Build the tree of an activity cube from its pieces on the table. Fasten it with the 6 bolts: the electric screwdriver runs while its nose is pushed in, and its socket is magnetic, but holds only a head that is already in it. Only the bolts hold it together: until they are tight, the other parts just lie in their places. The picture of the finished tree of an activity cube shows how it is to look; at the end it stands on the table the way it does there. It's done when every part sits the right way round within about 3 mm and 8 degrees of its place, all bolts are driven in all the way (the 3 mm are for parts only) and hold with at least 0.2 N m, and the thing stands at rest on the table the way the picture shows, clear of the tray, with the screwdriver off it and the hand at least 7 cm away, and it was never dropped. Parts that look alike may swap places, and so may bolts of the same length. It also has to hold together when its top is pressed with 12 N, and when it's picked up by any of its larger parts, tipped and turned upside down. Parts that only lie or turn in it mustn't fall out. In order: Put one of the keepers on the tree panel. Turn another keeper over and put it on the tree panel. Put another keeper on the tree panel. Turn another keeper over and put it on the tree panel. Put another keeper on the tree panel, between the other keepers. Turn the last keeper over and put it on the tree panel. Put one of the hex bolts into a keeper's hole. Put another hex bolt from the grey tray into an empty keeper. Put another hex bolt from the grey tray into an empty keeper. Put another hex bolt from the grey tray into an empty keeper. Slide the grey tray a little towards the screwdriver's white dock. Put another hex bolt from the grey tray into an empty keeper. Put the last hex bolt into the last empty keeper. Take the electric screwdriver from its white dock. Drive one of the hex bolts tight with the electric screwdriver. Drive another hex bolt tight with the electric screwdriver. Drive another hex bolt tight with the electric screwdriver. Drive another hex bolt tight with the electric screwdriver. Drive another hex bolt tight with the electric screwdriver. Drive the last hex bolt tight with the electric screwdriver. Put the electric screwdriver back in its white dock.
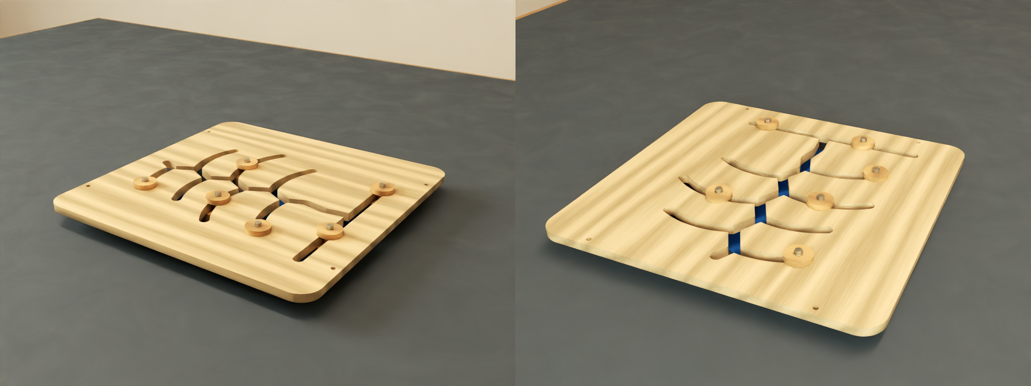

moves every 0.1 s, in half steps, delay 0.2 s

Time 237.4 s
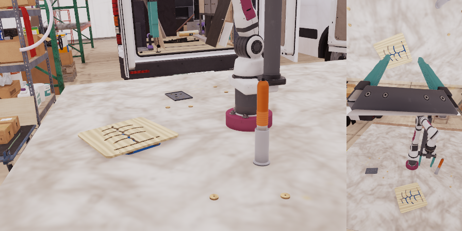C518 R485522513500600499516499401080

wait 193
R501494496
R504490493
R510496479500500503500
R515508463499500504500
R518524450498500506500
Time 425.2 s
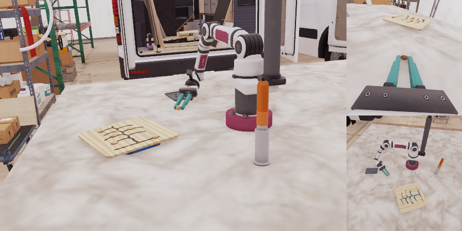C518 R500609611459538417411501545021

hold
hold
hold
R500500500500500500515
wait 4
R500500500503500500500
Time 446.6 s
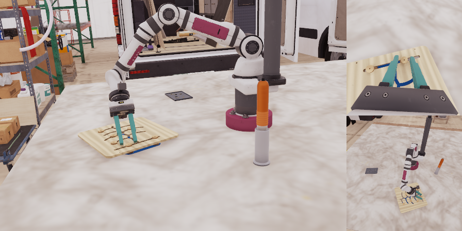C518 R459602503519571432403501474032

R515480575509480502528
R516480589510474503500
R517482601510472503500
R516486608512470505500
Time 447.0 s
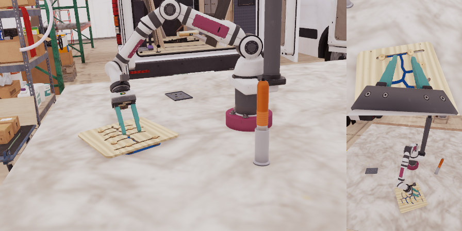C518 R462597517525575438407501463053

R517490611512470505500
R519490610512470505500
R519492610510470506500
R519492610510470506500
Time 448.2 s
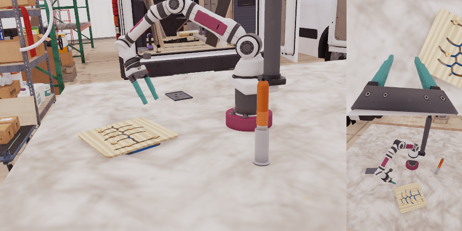C518 R474592587538589476447500415060

R517506611507470511500
R519504610507470511500
R520504613507470511500
R520504613505470512500
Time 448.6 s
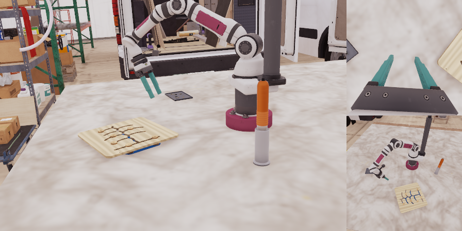C518 R478592611535593486466499406060

R518504612504470511500
R517508611504472511500
R518512609504472511500
R517512601504474511500
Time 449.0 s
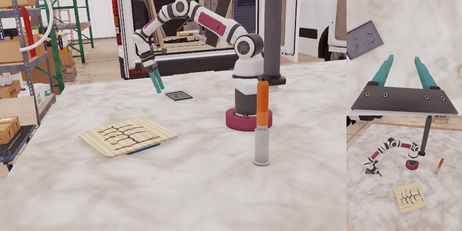C518 R482593634529596495487498401060

R516512589502476510500
R512512576502478510500
R510514566502482507500
R507516553500486506500
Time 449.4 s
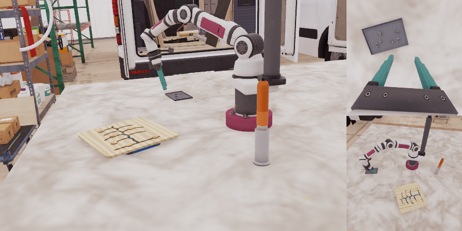C518 R486596654522598499505498400060

R504516542500490506500
R500514528502494504500
R500514516502496501500
hold
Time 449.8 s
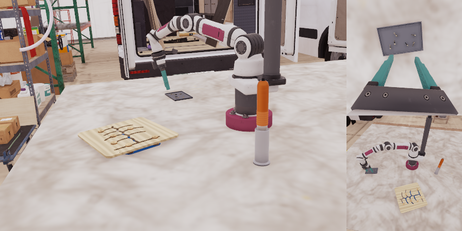C518 R487599664518598501514498401060

hold
hold
hold
hold
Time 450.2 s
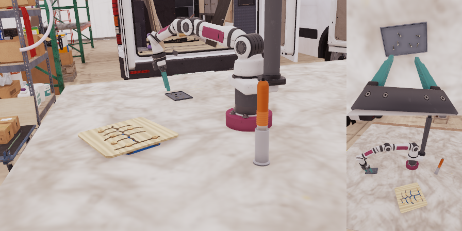C518 R487600666518598501515499401060

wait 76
R502500501501498498500
R504498501502496494500
R506498500503490487500
R508500499504484483500
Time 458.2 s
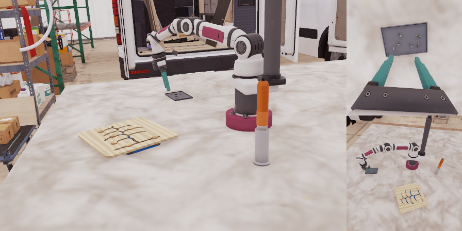C518 R488600666519598503517499401060

R511502496505478478500
R514502496506472474495
R515504494512468471500
R516506493516466469500
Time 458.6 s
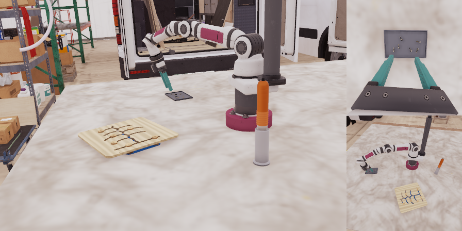C518 R490600665534594510532499405060

R516508493517464467495
R516510493519464469500
R514510493519466471495
R512510495518470476500
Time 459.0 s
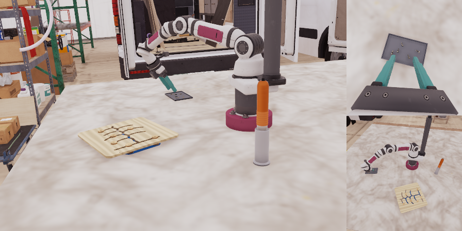C518 R494602664549581533556500417050

R512508495515474482495
R510508495514478486500
R508510496513482488495
R508510499511486491500
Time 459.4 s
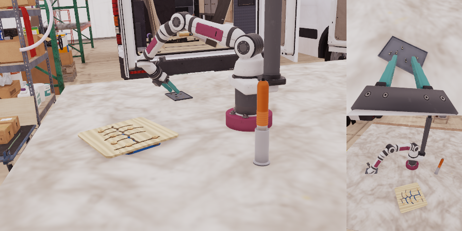C518 R496604663551568553572500430040

R506508500508492494495
R501506498504496495500
R501504498501498498495
hold
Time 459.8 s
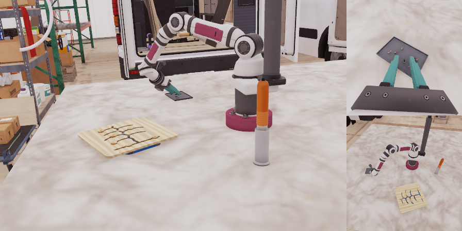C518 R498606663550562560577500436030

R500500500500500500495
hold
hold
hold
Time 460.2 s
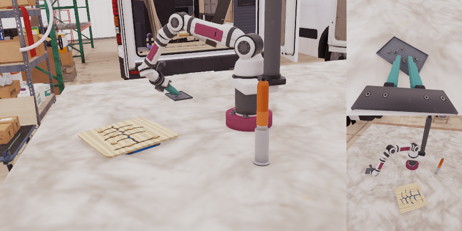C518 R498606663550562561577500436020

hold
hold
R500500500500500500503
hold
hold
R500500500500500500496
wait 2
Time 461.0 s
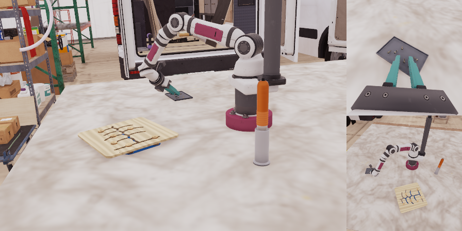C518 R498606663550562561577500436023

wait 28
R500500500500500500494
hold
hold
R500500500500500500497
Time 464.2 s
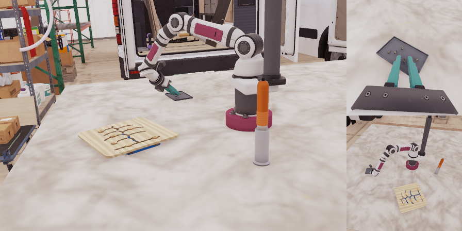C518 R498606663550562561577500436013

R500502500
R500504500
R501504498
R501504498
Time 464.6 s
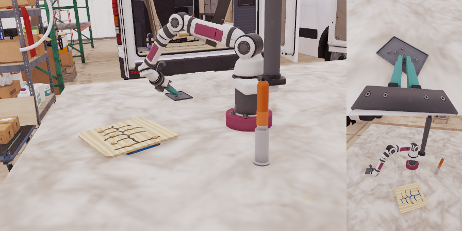C518 R498607663550562561577500436010

hold
R500502500
R500504500
hold
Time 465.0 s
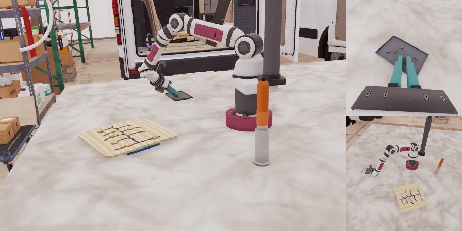C518 R498607663550562561577500436010

R498502499
R498502499
R500504500
hold
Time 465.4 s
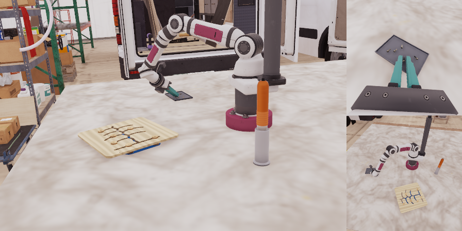C518 R498608662550562561577500436010

R500502500
R500504500
R500504500
hold
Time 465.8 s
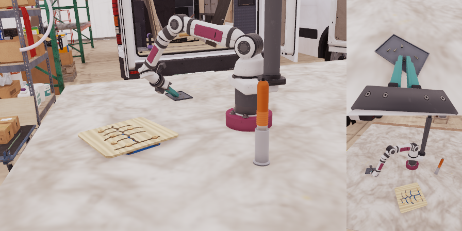C518 R498609662550562561577500436010

R500504500
hold
R500500500
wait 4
R500500500500500500497
hold
hold
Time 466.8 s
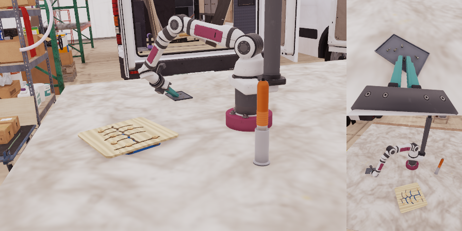C518 R498609662550562561577500436010

R500500500500500500497
hold
hold
hold
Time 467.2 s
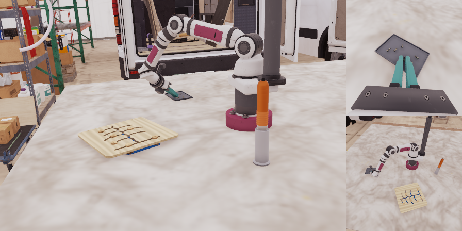C518 R498609662550562561577500436006

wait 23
R500492497
R498484493
R493476484496502505500
R487468468491502508500
R482462450487502512500
R477462434483502514500
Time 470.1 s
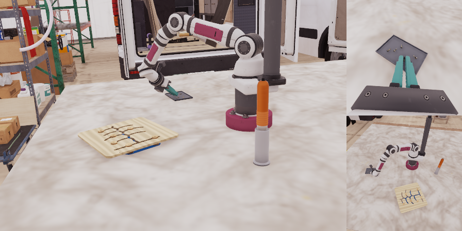C518 R496605660549564559577501436006

R472466416477502518500
R466470404473504519500
R464474397472504521500
R464478394470504520500
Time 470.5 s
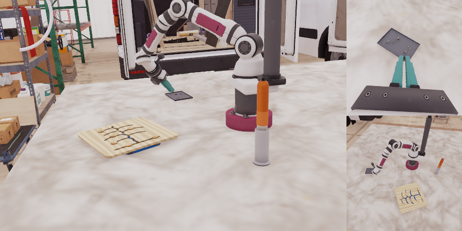C518 R491597644541577550576501435006

R464480391470504520500
R464482391471504522500
R462486393469502524500
R461488394469502524500
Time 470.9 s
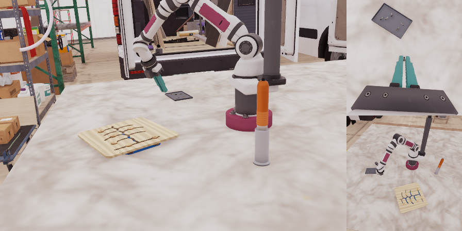C518 R483592621529590532575500434006

R461490391468504523500
R462492390468504523500
R463494388469502524500
R463494388469502524500
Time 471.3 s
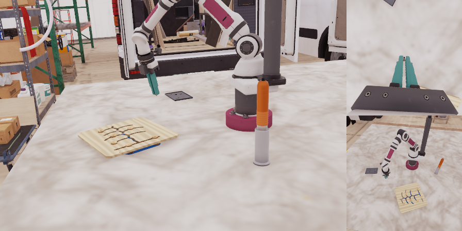C518 R475589598513598512574499432006

R465496389469502524500
R465502389469502524500
R464506391469502524500
R464510394471502525500
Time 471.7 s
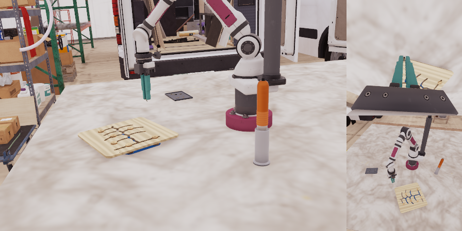C518 R467588574495600492573498432006

R469514403474502522500
R473518414476500519500
R477520434481500516500
R483522452487500512500
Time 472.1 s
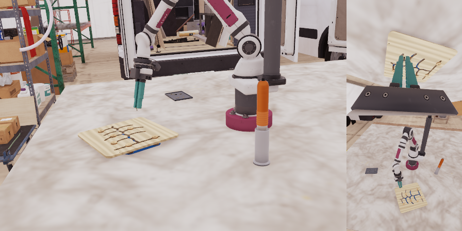C518 R460591552479594473573497431006

R489524467489500509500
R491524479492500506500
R495522488
R497516495
